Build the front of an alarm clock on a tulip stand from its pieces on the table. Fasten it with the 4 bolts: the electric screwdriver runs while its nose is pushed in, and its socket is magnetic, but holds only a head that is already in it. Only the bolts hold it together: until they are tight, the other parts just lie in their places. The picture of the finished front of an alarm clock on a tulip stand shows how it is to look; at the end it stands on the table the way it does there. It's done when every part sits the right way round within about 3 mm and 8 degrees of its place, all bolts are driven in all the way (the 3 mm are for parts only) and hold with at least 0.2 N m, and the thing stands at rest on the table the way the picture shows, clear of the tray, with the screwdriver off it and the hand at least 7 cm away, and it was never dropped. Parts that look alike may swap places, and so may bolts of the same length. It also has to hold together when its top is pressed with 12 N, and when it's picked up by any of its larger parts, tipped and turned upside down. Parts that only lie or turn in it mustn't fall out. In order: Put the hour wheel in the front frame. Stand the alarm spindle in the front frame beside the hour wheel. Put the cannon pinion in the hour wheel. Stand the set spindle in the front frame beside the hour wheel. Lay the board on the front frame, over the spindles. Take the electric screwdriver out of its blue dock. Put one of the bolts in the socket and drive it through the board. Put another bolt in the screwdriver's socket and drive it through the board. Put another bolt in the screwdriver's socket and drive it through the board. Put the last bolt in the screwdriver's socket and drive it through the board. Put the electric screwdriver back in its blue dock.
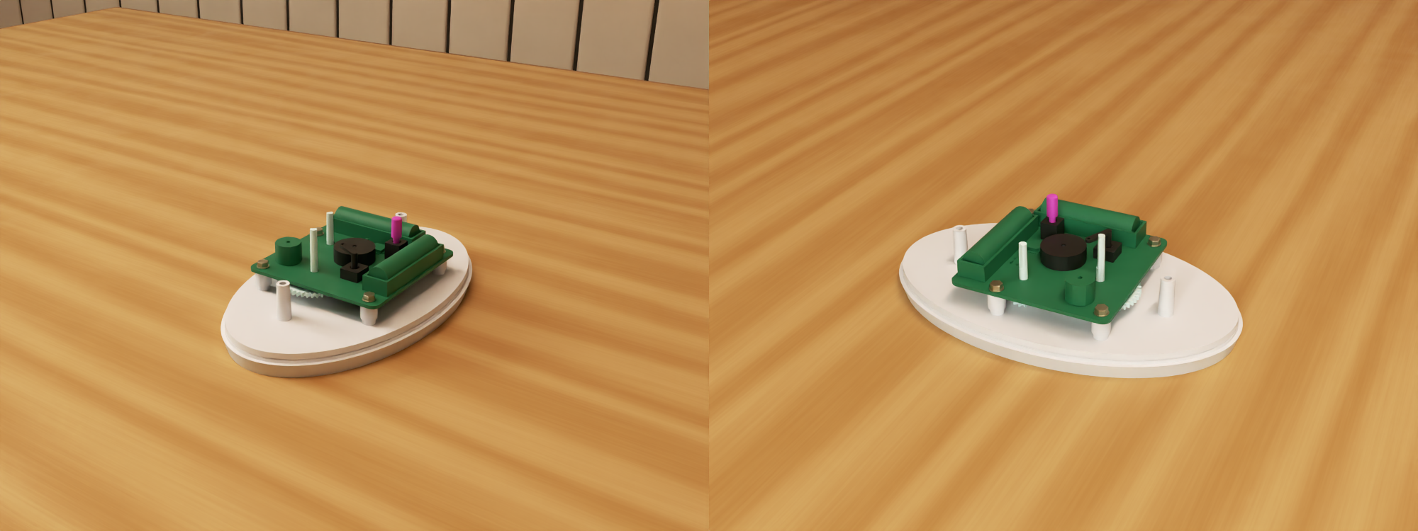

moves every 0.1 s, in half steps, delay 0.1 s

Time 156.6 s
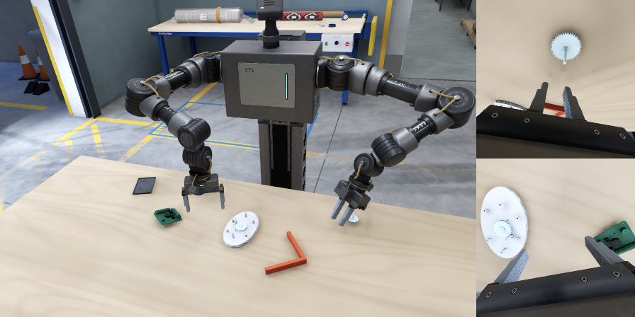C531 R456699496500600500400500508110e412604530 L571708478454585473550499413030e660622505

R419500531500568500500e437500549 L502512478497466508500
R419500531502568500500 L501518488499480506500
R420498528502566500500 L499516494
R422498526500564500500e451490549 L500512498498498500500
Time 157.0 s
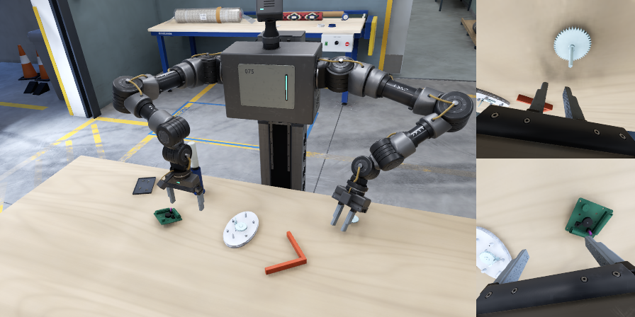C531 R439698503500600500415500553110e399605541 L571711475456582464564501423030e660626505

R428504526500558500500
R440508522500550500500e468494538
R457514516500536500500 L500500500
R475520509500520500500
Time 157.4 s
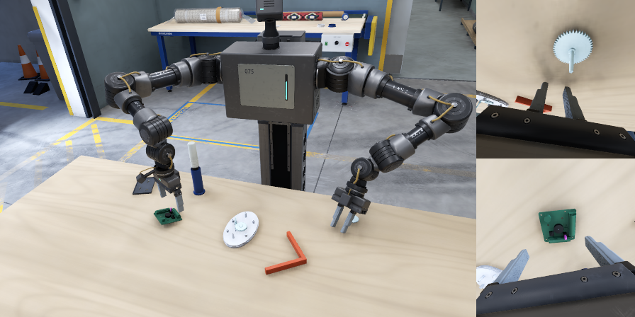C531 R427700507500600500440500580110e392604549 L571712475456582463564500423030e659627505

R488518503500508500500
R496512502
R500506502
hold
